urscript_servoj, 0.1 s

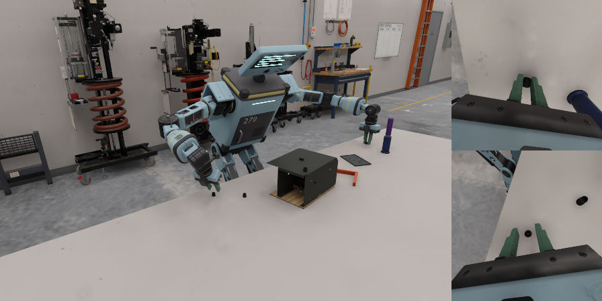R joints 80 77 -62 82 -70 93 -118, 407 -490 40, -25 44 -86, 87 49 0, 34. L joints 69 77 -44 73 -96 83 81, 448 632 22, 0 -5 -100, 100 -1 0, 16. Torso joints 365. Base. Camera 1370 -1034 624, -79 50 -35, 55 83 -4
servoj([1.4024, 1.3459, -1.0738, 1.4371, -1.2228, 1.6153, -2.0593]) # right
rq_move(176) # right
servoj([1.1969, 1.3360, -0.7609, 1.2692, -1.6797, 1.4507, 1.4218]) # left
rq_move(217) # left
set_torso([0.365])
set_base([0.000, 0.000, 0.0000])

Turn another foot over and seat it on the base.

servoj([1.2242, 1.3642, -0.7555, 1.3615, -1.7148, 1.4958, 1.4113]) # left
rq_move(224) # left
set_base([0.000, 0.000, -0.0001])
